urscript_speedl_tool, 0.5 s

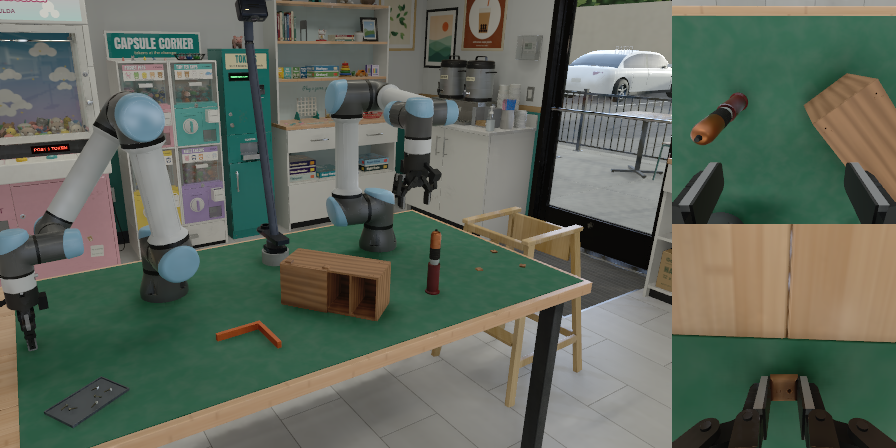R -800 731 1218, 0 100 0, -54 0 84, 20. L 231 432 1485, 0 100 0, -86 -1 -51, 85. Camera 758, 0 32 95, 100 0 0

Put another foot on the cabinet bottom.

speedl(in_tool([-0.028, -0.024, -0.113, 0.00, 0.01, -0.36]), a=5) # right
rq_move(212) # right
speedl(in_tool([0.000, 0.000, 0.000, 0.00, 0.00, 0.00]), a=5) # left
rq_move(0) # left
